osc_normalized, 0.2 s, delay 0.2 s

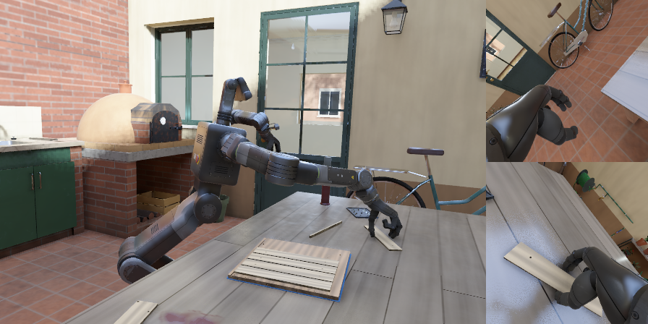R 524 -537 775, 0 0 -100, 96 -27 0, 52, tips 15 13 124, 24 80 125, 6 81 125, -10 40 66, -21 39 59. L 397 252 953, -1 0 -100, -87 -50 1, 39, tips 15 -20 124, 24 -74 126, 6 -74 126, -10 -40 66, -21 -39 60. Base. Camera -322 -1600 1198, 28 95 -14, 96 -28 3

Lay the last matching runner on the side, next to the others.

[-0.009, 0.000, -0.003, 0.000, 0.000, 0.000, 0.16, 0.000, 0.019, 0.000, 0.000, -0.019, 0.000, 0.000, -0.019, 0.000, 0.000, 0.000, 0.000, 0.000, 0.000, 0.000, 0.000, 0.000, 0.000, 0.000, 0.000, 0.000, 0.18, 0.000, 0.000, 0.000, 0.000, 0.000, 0.000, 0.000, 0.000, 0.000, 0.000, 0.000, 0.000, 0.000, 0.000, 0.000, 0.000, 0.000, 0.000]
